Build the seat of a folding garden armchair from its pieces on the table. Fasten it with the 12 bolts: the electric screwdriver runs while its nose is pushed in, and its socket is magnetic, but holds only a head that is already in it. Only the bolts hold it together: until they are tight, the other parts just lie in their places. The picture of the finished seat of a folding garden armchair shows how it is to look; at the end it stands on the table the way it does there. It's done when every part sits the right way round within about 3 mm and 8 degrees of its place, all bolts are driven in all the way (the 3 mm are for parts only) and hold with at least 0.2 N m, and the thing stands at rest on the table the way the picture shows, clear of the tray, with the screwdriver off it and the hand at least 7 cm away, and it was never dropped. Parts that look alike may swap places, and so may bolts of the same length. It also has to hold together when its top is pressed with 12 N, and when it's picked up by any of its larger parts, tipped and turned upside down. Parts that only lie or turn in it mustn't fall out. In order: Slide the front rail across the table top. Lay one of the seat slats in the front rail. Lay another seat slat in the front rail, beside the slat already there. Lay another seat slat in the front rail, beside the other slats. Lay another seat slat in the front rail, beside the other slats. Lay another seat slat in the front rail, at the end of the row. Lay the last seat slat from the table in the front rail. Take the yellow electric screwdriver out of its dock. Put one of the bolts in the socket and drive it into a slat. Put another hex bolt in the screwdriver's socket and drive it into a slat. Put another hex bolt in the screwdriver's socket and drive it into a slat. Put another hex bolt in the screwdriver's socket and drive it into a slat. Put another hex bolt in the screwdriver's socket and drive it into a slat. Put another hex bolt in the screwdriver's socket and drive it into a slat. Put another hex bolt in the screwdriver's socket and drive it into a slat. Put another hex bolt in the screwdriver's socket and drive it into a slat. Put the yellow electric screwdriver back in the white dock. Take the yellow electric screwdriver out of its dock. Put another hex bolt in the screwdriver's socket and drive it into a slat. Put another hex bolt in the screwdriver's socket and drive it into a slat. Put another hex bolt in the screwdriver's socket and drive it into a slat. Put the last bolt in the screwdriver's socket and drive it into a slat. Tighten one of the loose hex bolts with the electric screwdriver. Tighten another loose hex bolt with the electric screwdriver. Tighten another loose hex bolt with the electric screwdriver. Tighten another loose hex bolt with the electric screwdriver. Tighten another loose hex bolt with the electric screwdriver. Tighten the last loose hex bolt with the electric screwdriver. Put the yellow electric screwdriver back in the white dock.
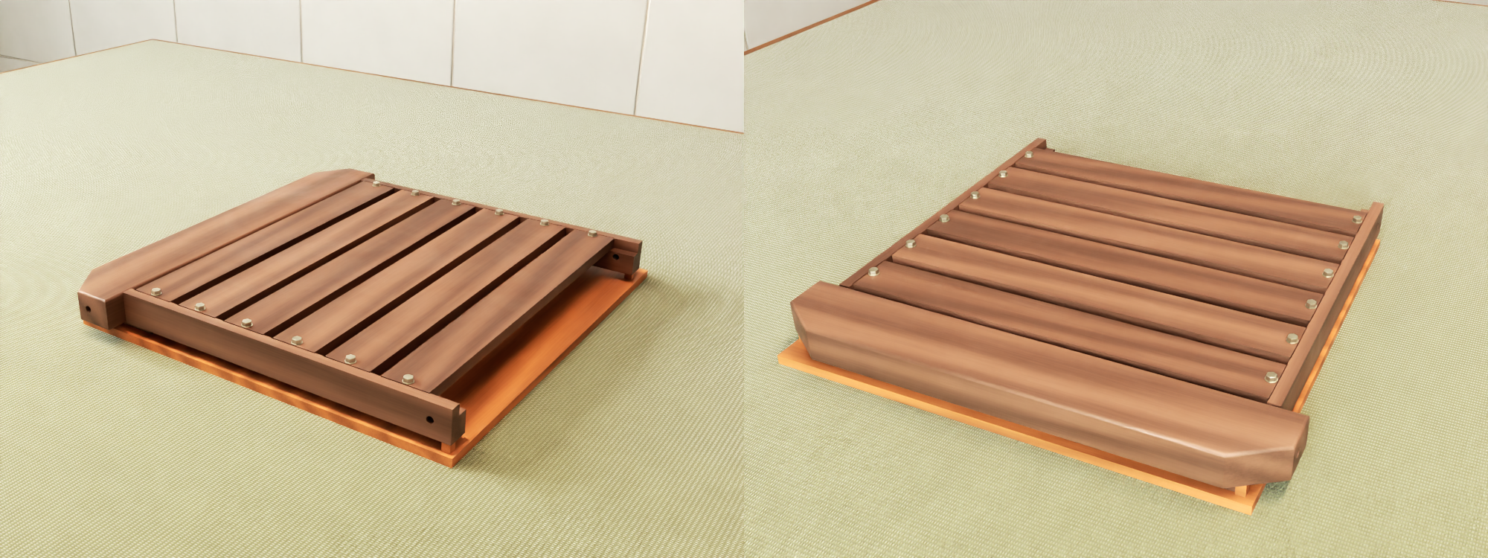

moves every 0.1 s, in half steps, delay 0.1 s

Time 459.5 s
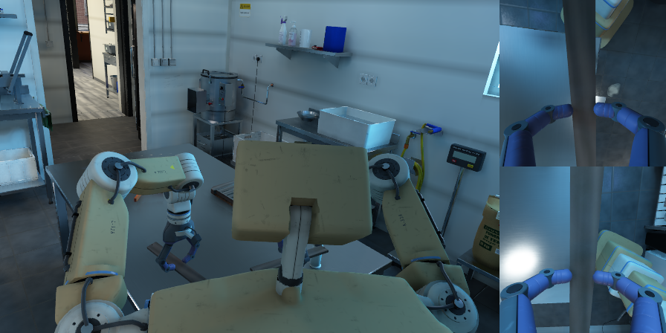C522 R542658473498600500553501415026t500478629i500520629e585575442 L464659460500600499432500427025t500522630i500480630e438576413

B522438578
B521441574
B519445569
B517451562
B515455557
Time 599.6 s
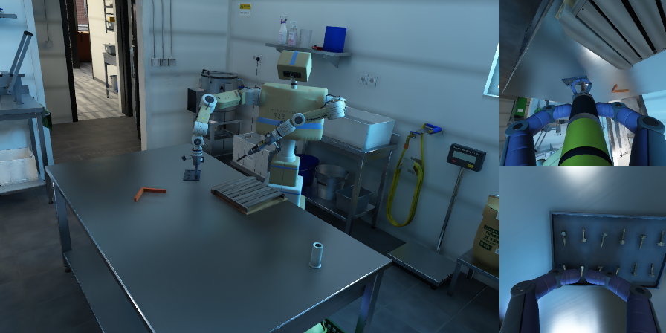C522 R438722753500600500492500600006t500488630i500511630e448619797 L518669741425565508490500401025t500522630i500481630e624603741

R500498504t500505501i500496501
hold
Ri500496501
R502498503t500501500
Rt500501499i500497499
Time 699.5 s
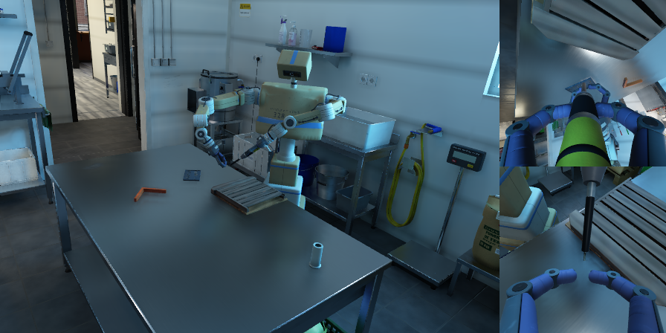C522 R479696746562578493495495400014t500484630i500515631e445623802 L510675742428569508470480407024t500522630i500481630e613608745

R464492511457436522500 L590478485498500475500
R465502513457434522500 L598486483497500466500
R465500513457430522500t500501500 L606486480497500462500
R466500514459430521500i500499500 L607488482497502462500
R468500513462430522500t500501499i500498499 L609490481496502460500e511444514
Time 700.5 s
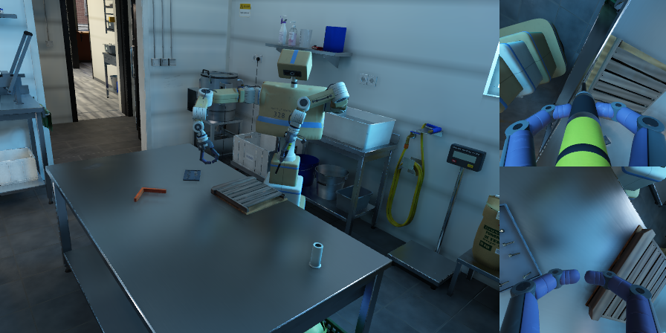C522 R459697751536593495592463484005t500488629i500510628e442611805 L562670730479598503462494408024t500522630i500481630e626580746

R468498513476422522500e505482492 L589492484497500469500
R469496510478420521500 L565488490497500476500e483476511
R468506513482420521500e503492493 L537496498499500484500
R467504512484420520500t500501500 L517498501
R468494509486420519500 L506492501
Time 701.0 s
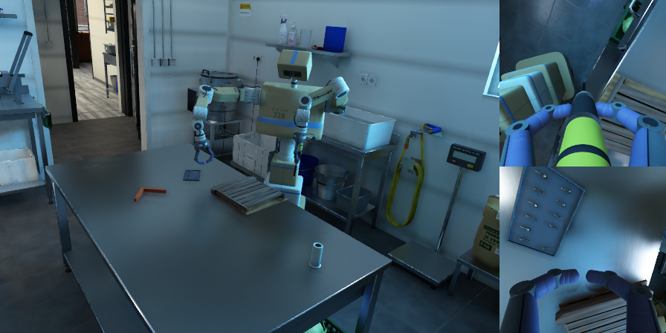C522 R450698754521598497582484555008t500487630i500512630e442607805 L579670727500600501462500408024t500522630i500481630e626575750

R470498512488420519500
R470500512491420520500e505500492
R470502512496418519500i500499500
R471502511497426518500
R478502510500440514500e502506496
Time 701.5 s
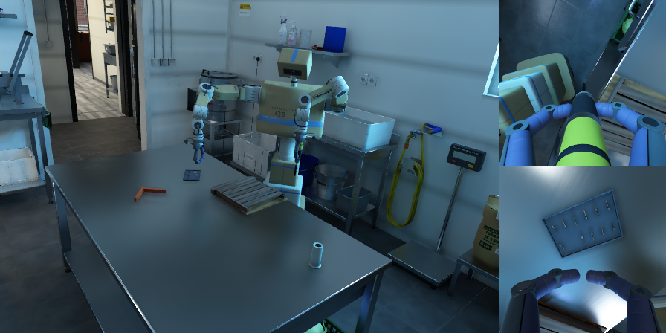C522 R440699757506600500525499597007t500488630i500511630e442604805 L579669727500600501462501408024t500522630i500481630e625573750

R487496506498464508500
hold
hold
R502498503501500502500
hold
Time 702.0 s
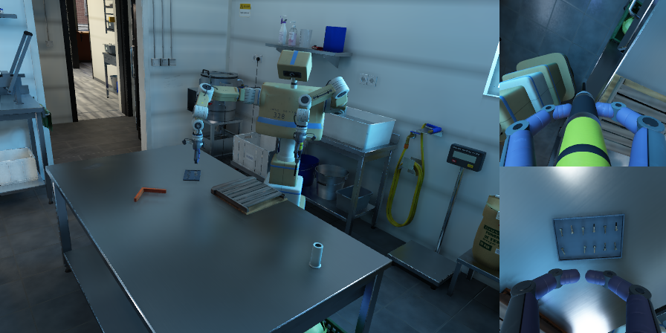C522 R437699757501600500503500600006t500488630i500511630e442604806 L579669727500600501462501408024t500522630i500481630e626575750

hold
hold
hold
hold
hold
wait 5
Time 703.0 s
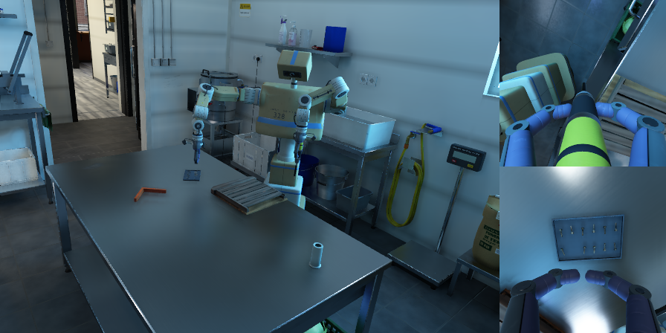C522 R437700757500600500503500600006t500488630i500511630e442604806 L579669727500600501462501408024t500522630i500481630e626575750

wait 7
B500500498
B500500490
B501500478
B502500463
B503499450
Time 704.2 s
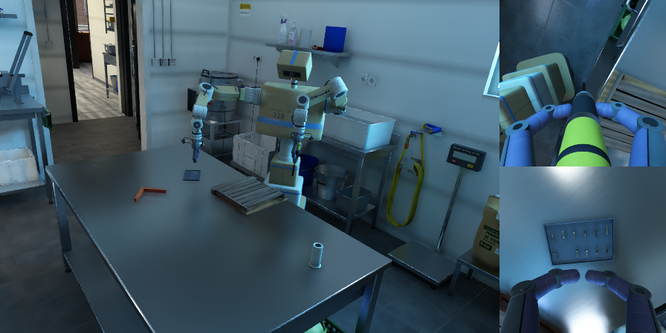C522 R434699763500600500507500600006t500488630i500511630e441604810 L575669727500600501457501409024t500522630i500481630e623575749

B503499440
B503499431
B503499426
B504499423
B504499424
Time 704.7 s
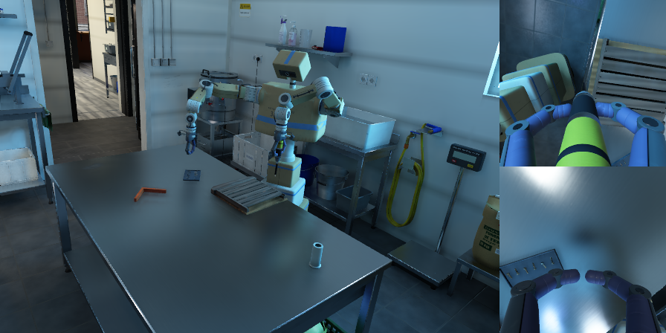C522 R421700798500600500531500595006t500488630i500511630e439604839 L549669729500600501437501422024t500522630i500481630e603575739

B504499429
B503500437
B502500448
R506494501500500500500 B502499459
R504496500 B501499474
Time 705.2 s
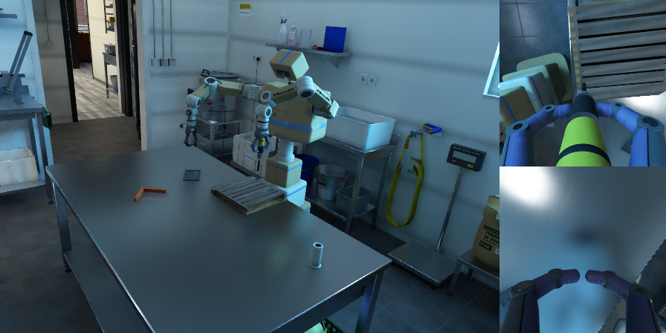C522 R417699832500600500551500586006t500488630i500511630e445604870 L526669736501600500421501438024t500522630i500481630e580575734

B500500488
hold
hold
hold
hold
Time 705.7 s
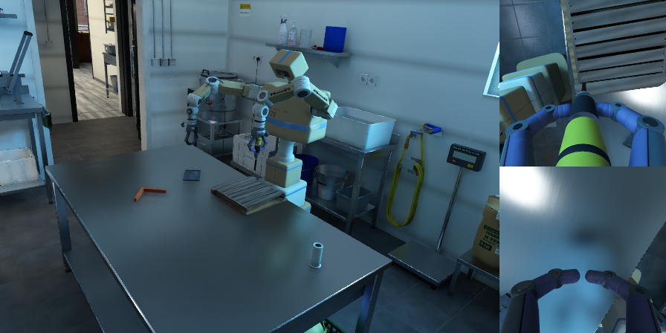C522 R418699837501600500554500584006t500488630i500511630e446604876 L523669738500600500419501441024t500522630i500481630e575575734

hold
hold
hold
hold
hold
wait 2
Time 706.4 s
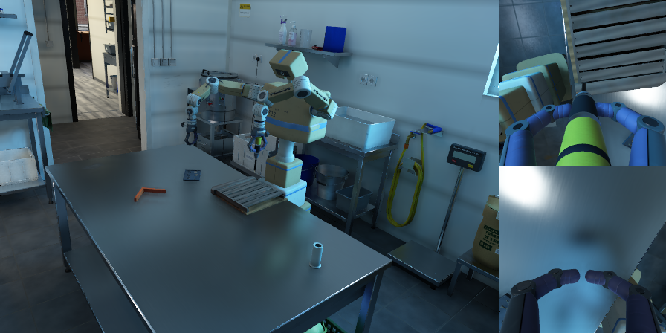C522 R417700837501600500554500584006t500488630i500511630e446604876 L523669738501600500419501441024t500522630i500481630e575575734

hold
hold
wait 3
L506508501499500498500
L509524504497500495500
L510528505
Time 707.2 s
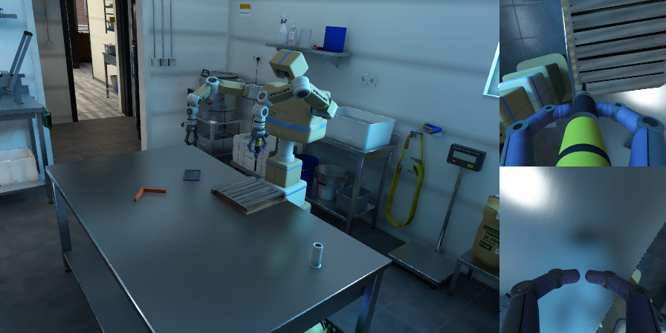C522 R417700837501600500554500584006t500488630i500511630e446604876 L524671738502600500419501441024t500522630i500481630e575575734

L509520504498500497500
L508510502
L506506501
L503504501
L503504501
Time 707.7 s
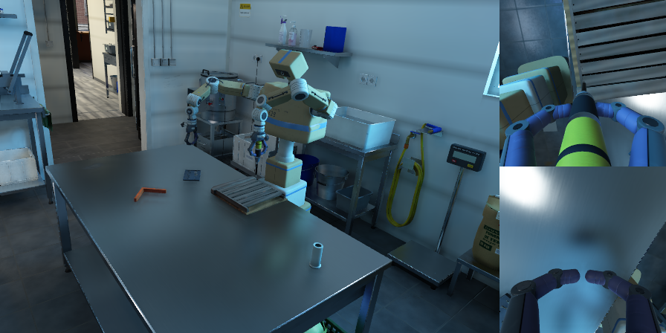C522 R417700837501600500554500584006t500488630i500511630e446604876 L525676739504600499419502441024t500522630i500481630e572578734

L503502501
L503502501
hold
hold
hold
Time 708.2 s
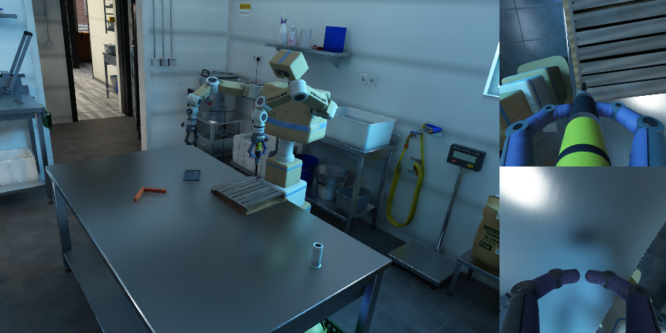C522 R417700837501600500554500584006t500488630i500511630e446604876 L525677739504600499419502441024t500522630i500481630e572579734

hold
hold
hold
hold
hold
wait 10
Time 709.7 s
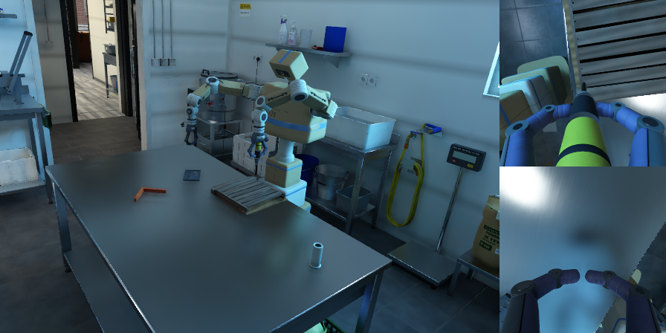C522 R417700837501600500554500584006t500488630i500511630e446604876 L525677739504600499419502441024t500522630i500481630e572579734

hold
hold
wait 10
L503500501
L506504501
L506506501
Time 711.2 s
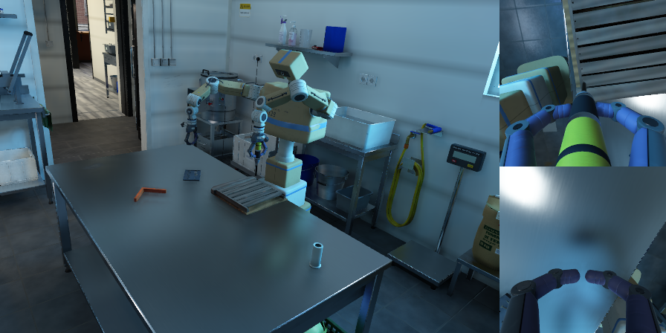C522 R417700837501600500554500584006t500488630i500511630e446604876 L525678739504600499419502441024t500522630i500481630e571579734

L504506502
L504506502
L504504502
L503502501
L503500501
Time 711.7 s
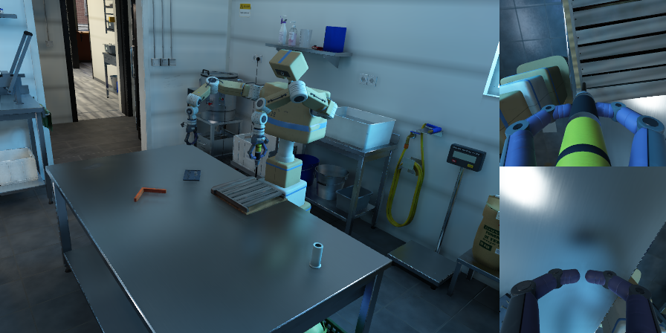C522 R417700837501600500554500584006t500488630i500511630e446604876 L525680739504600499419502441024t500522630i500481630e571581733

L503500501
hold
L502496499
hold
L503496498
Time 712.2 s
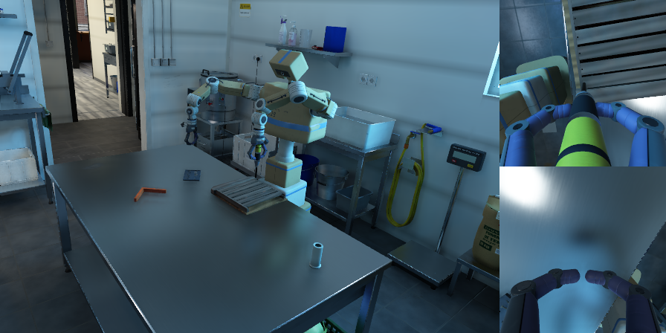C522 R417700837501600500554500584006t500488630i500511630e446604876 L525681739504600499419502441024t500522630i500481630e571582733

L506496498
L506496501
L503496505
L500496504
L500496500
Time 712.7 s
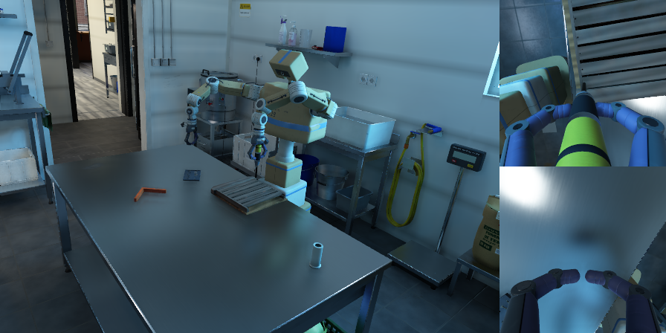C522 R417700837501600500554500584006t500488630i500511630e446604876 L525681739504600499419502441024t500522630i500481630e571582733

hold
L505496497
hold
L506496501
L505496504
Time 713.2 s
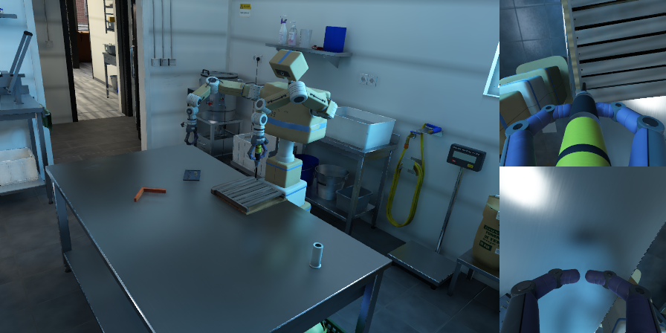C522 R417700837501600500554500584006t500488630i500511630e446604876 L525681738504600499419502441024t500522630i500481630e571582733

hold
L503498501
L503498501
hold
hold
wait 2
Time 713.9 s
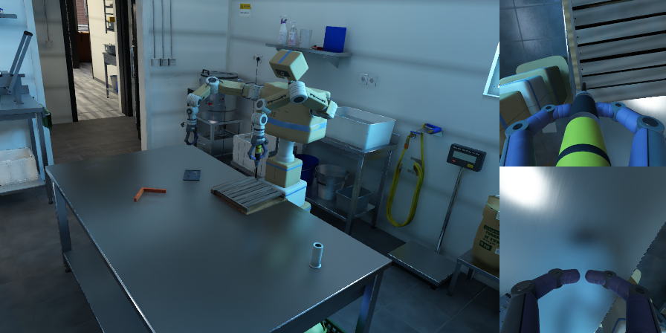C522 R417700837501600500554500584006t500488630i500511630e446604876 L525681739504600499419502441024t500522630i500481630e571582733

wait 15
Li500530478
hold
hold
hold
hold
hold
hold
hold
hold
L503500501
L503502501
L503502501
hold
L503498501
hold
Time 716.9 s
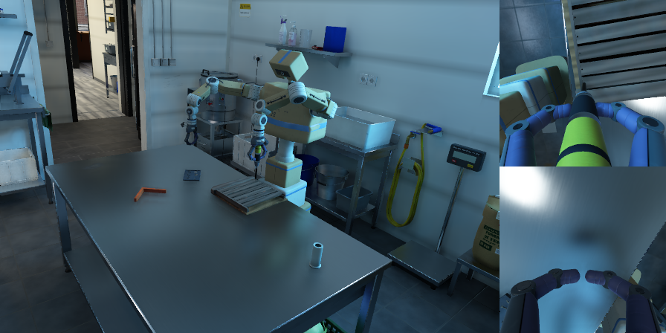C522 R417700837501600500554500584006t500488630i500511630e446604876 L525682739504600499419502441024t500522630i500481630e570583733

L504498500
L503498501
hold
L502498503
hold
hold
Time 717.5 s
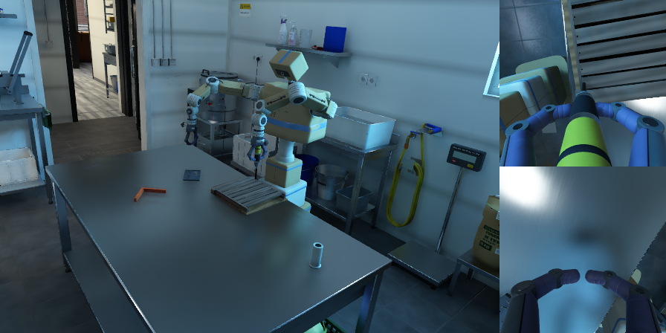C522 R417700837501600500554500584006t500488630i500511630e446604876 L524683739504600499419502441024t500522630i500481630e570583733

hold
L504496500
hold
L506496498
L506496498
hold
L504496500
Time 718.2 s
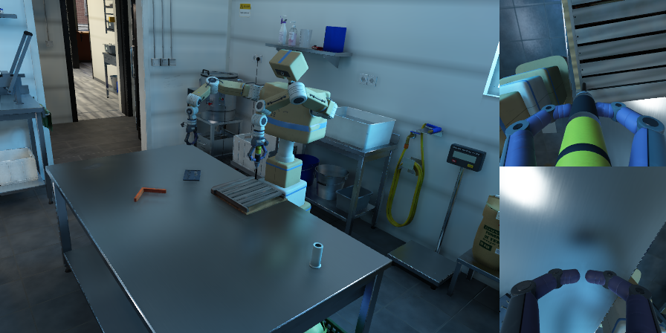C522 R417700837501600500554500584006t500488630i500511630e446604876 L525683739504600499419502441024t500522630i500481630e570583733

hold
hold
L501496502
hold
L502496503
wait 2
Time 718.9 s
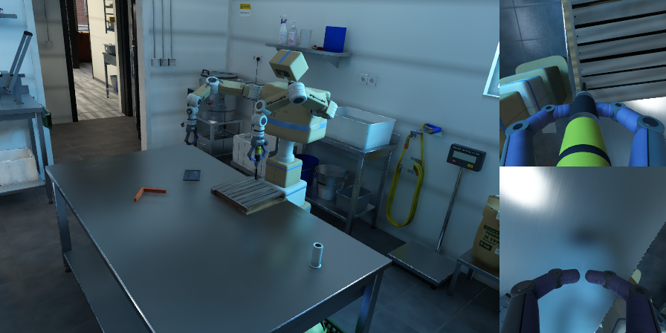C522 R417700837501600500554500584006t500488630i500511630e446604876 L525683739504600499419502441024t500522630i500481630e570583733

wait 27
L503494501
L503492501
hold
hold
hold
hold
L504498500
L504500500
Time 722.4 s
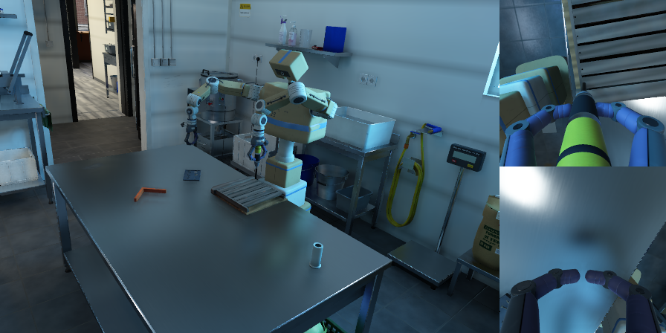C522 R417700837501600500554500584006t500488630i500511630e446604876 L525683739504600499419502441024t500522630i500481630e570583733

L503500501
hold
L501496502
L501496502
hold
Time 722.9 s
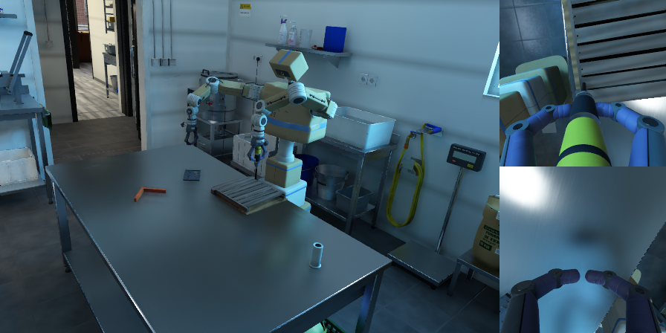C522 R417700837501600500554500584006t500488630i500511630e446604876 L524683739504600499419502441024t500522630i500481630e570583733

hold
L504496500
L506496498
hold
hold
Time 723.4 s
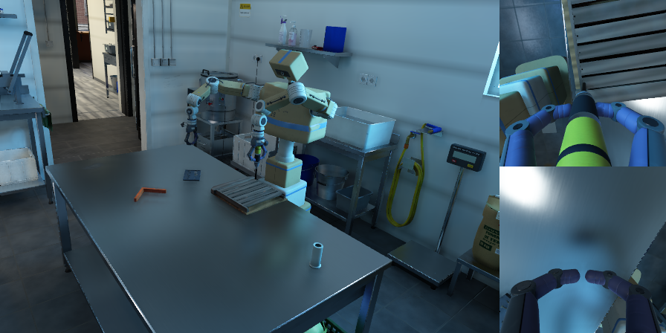C522 R417700837501600500554500584006t500488630i500511630e446604876 L525683739504600499419502441024t500522630i500481630e570583733

L504496500
hold
hold
hold
L503496501
hold
hold
hold
L503496501
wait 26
L503494501
L504492502
L504490502
hold
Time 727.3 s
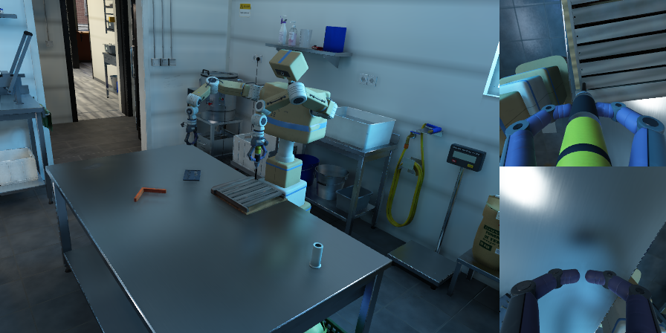C522 R417700837501600500554500584006t500488630i500511630e446604876 L525683739504600499419502441024t500522630i500481630e570583733

hold
L503498501
L503500501
L503500501
L504500500
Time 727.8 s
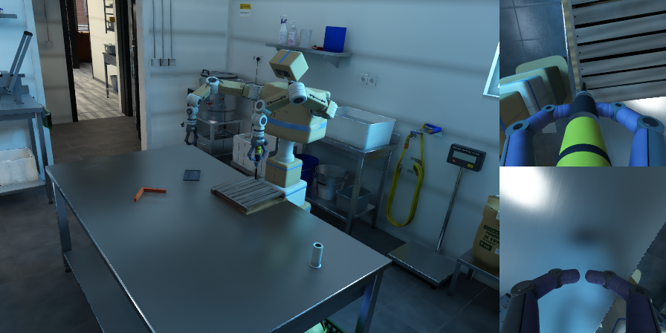C522 R417700837501600500554500584006t500488630i500511630e446604876 L525683739504600499419502441024t500522630i500481630e570583733

hold
hold
L503496498
hold
L504496500
hold
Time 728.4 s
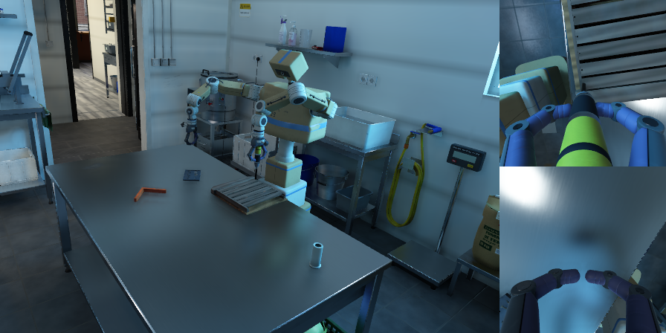C522 R417700837501600500554500584006t500488630i500511630e446604876 L525683739504600499419502441024t500522630i500481630e570583733

L501496502
hold
hold
L502496503
hold
hold
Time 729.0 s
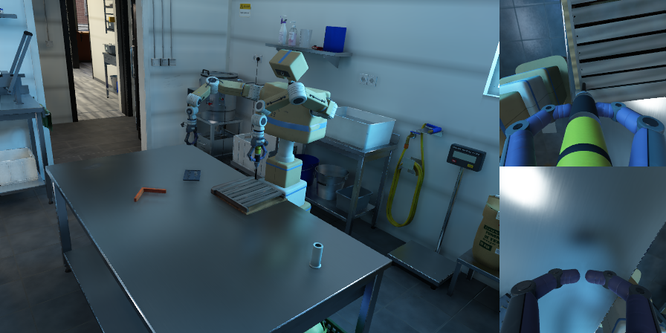C522 R417700837501600500554500584006t500488630i500511630e446604876 L524683739504600499419502441024t500522630i500481630e570583733

hold
L504498500
hold
L504498500
L504498500
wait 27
L503502501
L503504501
L503504501i500529479
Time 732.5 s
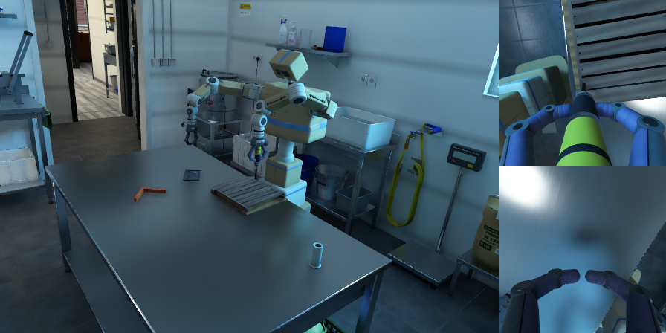C522 R417700837501600500554500584006t500488630i500511630e446604876 L525683739504600499419502441024t500522630i500481630e570584733

L504506500
L504506500
L504506502
L504506502
hold
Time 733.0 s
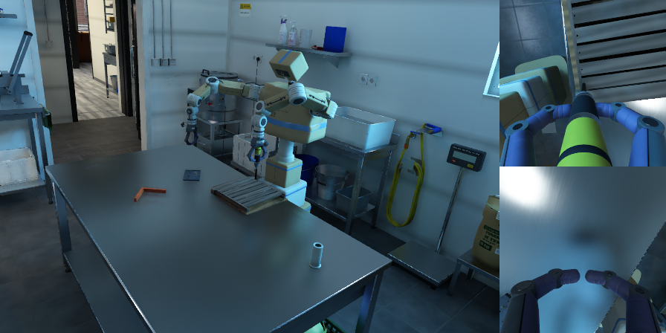C522 R417700837501600500554500584006t500488630i500511630e446604876 L524684739504600499419502441024t500522630i500481630e570584733

hold
L504504500
hold
hold
hold
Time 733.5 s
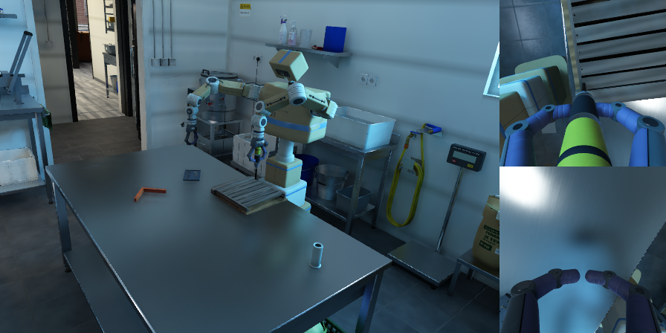C522 R417700837501600500554500584006t500488630i500511630e446604876 L524684739504600499419502441024t500522630i500481630e570584733

hold
hold
hold
hold
hold
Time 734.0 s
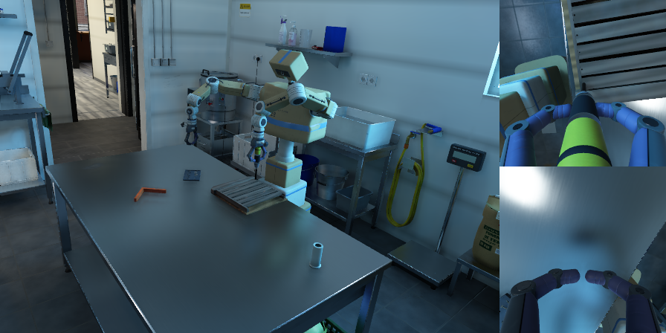C522 R417700837501600500554500584006t500488630i500511630e446604876 L524685739504600499419502441024t500522630i500481630e570584733

hold
hold
hold
hold
hold
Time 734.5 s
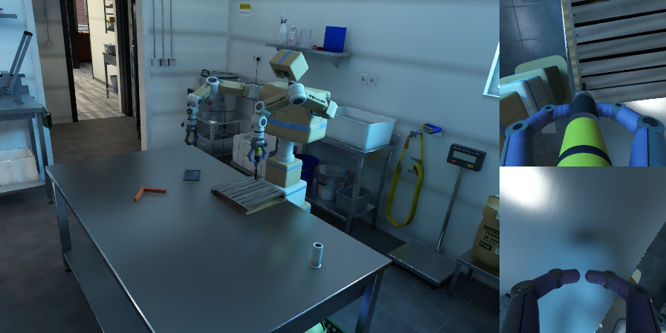C522 R417700837501600500554500584006t500488630i500511630e446604876 L524685739504600499419502441024t500522630i500481630e570584733

hold
hold
hold
hold
hold
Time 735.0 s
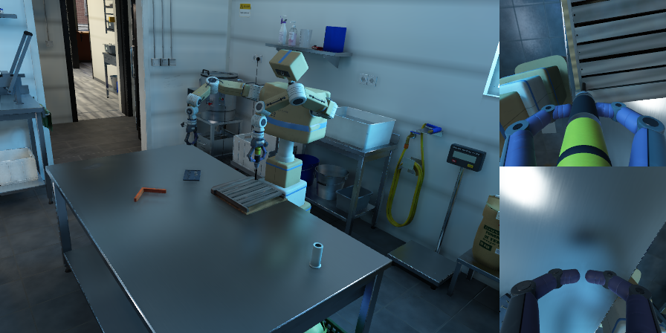C522 R417700837501600500554500584006t500488630i500511630e446604876 L524685739504600499419502441024t500522630i500481630e570584733

hold
hold
hold
hold
hold
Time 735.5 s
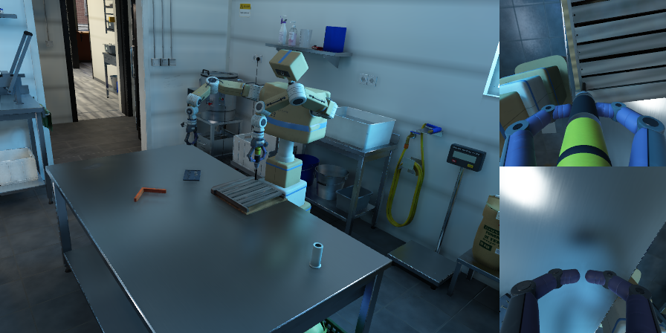C522 R417700837501600500554500584006t500488630i500511630e446604876 L524685739504600499419502441024t500522630i500481630e570584733

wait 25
L504500500500498500500
L503498501498494501500
L503496501498490501500
L504496502500490500500
L504496500500494500500
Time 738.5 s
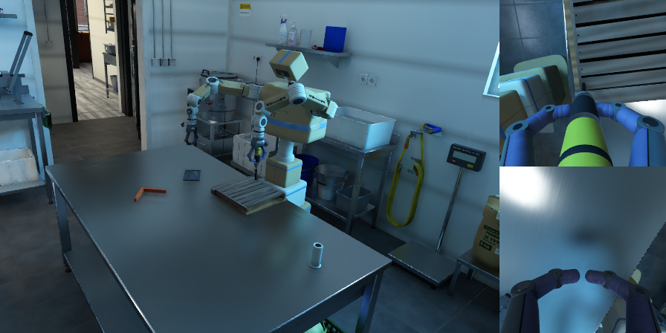C522 R417700837501600500554500584006t500488630i500511630e446604876 L524684739504600498422502438024t500522630i500481630e570584733

L504494500500500500500
L503492501
L503492501500496500500
L503490501498494501500
L503488501498500501500
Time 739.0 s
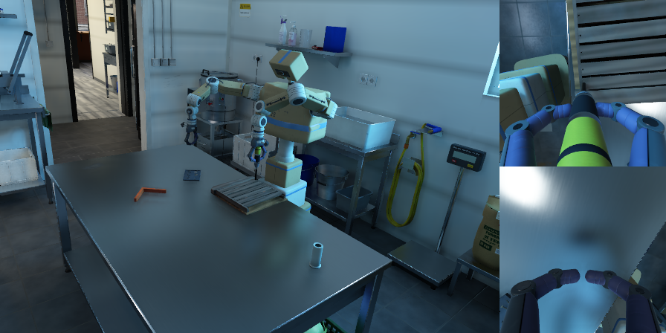C522 R417700837501600500554500584006t500488630i500511630e446604876 L525684739504600499423502436024t500522630i500481630e570584733

L503488501500506500500
L503490501
L501488502500498500500
L500488507
L498488508
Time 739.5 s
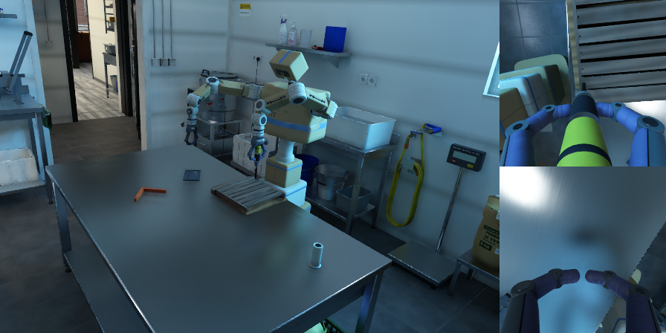C522 R417700837501600500554500584006t500488630i500511630e446604876 L524682739504600498423502436024t500522630i500481630e570583733

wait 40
Lt500480488
hold
hold
hold
hold
hold
hold
hold
hold
hold
hold
hold
hold
hold
hold
hold
hold
hold
hold
Li500529480
hold
hold
hold
hold
hold
hold
hold
hold
hold
hold
hold
hold
hold
hold
hold
hold
hold
hold
hold
hold
L504494502
L504480502
